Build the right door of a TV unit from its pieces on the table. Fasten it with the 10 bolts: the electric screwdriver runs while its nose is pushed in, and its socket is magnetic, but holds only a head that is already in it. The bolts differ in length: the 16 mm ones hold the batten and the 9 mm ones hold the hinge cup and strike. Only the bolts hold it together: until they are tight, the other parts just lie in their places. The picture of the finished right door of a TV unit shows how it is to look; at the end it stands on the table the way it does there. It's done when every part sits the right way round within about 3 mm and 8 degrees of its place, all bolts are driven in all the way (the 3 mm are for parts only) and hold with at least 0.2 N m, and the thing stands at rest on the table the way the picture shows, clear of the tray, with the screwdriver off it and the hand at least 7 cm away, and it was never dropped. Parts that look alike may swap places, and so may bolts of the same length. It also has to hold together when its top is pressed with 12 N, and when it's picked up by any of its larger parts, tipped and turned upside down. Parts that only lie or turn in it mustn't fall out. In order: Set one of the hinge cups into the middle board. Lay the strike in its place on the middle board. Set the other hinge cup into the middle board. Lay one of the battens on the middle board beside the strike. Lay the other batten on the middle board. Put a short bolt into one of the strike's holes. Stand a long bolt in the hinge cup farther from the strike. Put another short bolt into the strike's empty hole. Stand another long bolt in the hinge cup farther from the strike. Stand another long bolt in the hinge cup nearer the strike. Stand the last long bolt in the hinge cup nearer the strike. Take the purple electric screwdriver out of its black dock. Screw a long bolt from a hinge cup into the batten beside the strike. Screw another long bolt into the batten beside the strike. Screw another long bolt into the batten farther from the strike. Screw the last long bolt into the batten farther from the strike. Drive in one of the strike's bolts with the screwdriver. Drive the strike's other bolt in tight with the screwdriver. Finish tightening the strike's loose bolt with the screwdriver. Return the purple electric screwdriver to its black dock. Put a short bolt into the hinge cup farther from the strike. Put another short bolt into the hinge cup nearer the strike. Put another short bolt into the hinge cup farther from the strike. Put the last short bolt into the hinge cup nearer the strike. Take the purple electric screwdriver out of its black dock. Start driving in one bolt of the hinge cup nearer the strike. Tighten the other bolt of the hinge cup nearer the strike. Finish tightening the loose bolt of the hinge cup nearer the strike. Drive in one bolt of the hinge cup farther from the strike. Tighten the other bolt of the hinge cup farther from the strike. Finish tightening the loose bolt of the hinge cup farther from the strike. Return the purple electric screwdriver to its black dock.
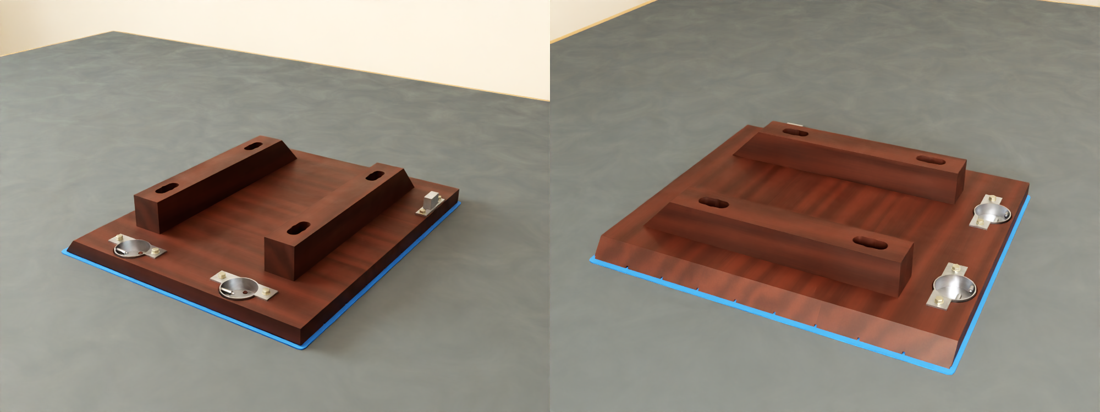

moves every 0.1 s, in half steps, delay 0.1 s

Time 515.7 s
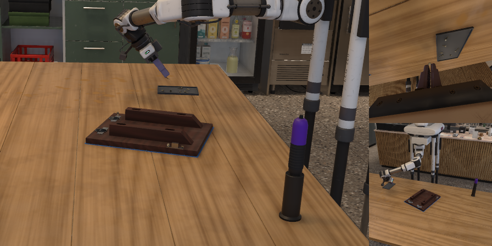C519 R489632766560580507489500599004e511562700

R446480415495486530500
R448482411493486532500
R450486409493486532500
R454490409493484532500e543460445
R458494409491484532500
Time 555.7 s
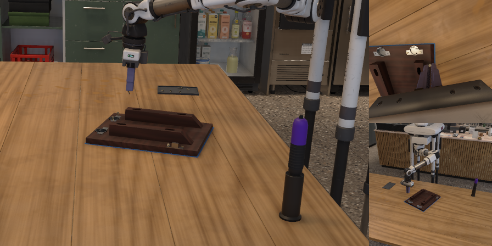C519 R462629697491600501500499600006e545545660

R474520417497476532500
R478520416497474530500
R476520416495474530500
R474524417493476530500
R474526427493478526500
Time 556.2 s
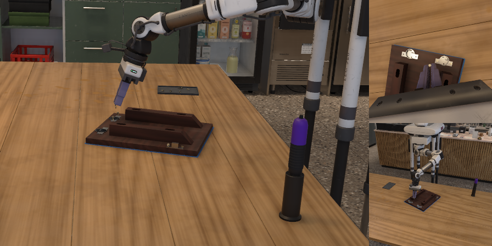C519 R455634674465593492478500597006e556548653

R477528438492482520500
R483530458494488514500
R494530478
R500520494
R500508500
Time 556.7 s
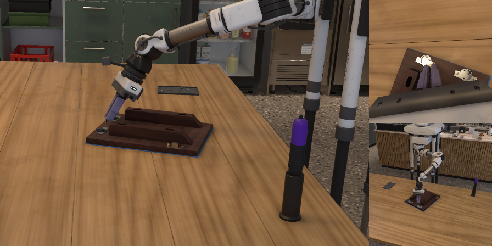C519 R451641663454587484467500594006e559554651

hold
hold
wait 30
R500502500502500500500
R500504502
R500506502
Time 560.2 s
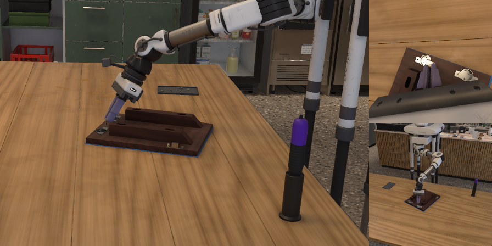C519 R451642663454587484467500594006e558554651

R500506504502500500500
R500506502
R500506502
R500506500
R498506500
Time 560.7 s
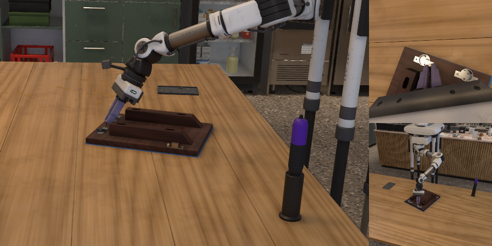C519 R451643664454588486467498594006e558555651

hold
R498502500
hold
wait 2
R498500502
R498502502
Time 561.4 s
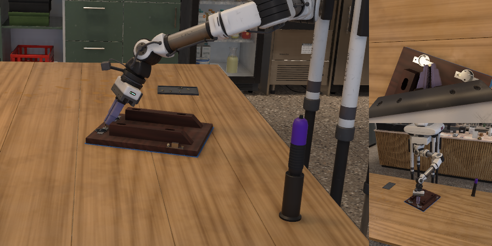C519 R451644664454588486467498594006e558556651

R498502500
R498502498
R500502498
hold
hold
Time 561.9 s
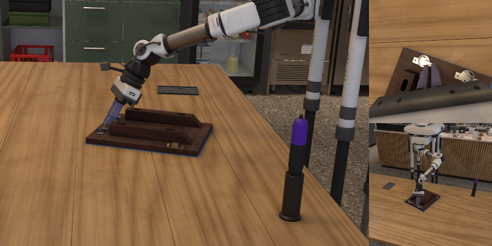C519 R450644664454588486467498594006e557556651

R500502500
hold
R498504500
hold
R500502500
R500504500
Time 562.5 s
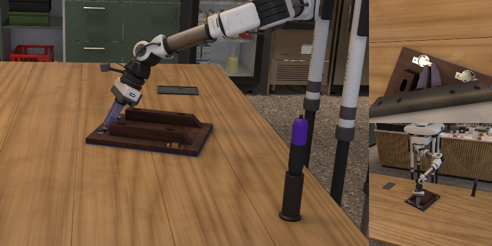C519 R450645664454588486467498594006e557557651

hold
R498504500
hold
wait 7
R498502500500500500515
R498502500500500500512
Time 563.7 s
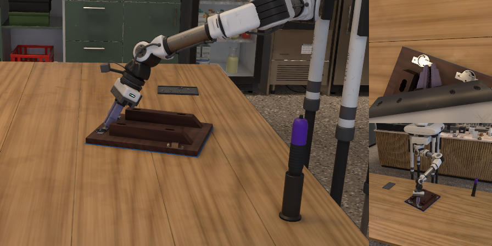C519 R450646664454588485467498594006e557557651

hold
hold
hold
hold
hold
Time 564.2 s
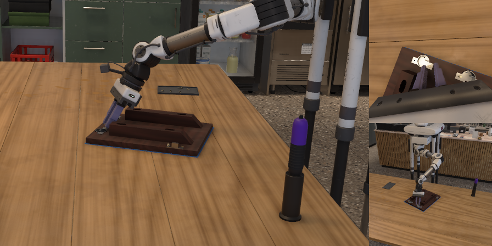C519 R450646664454588485467498594018e557557651

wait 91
R502496502
R504486502
R504470502
R504452504
R502436502
R498420500
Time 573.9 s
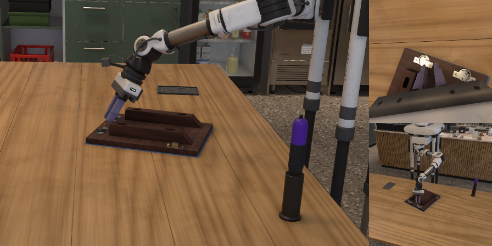C519 R451640664454588485467498594018e558553651

R496412500
R496410500
R498416498
R496424498
R496438500
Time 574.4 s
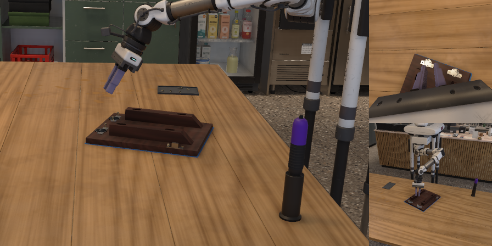C519 R450618664454588485467498594018e562541652

R496458500
R498476498
hold
R500498498
hold
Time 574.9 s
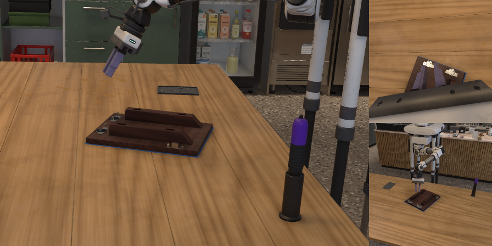C519 R450608664454588486467498594018e563536653

hold
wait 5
B500502500
B500506500
B500511500
B500515500
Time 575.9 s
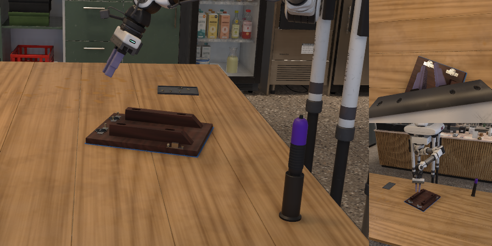C519 R450608663454588485467499594018e563536652

B500519500
B500522500
B500526500
B500529500
B500532500
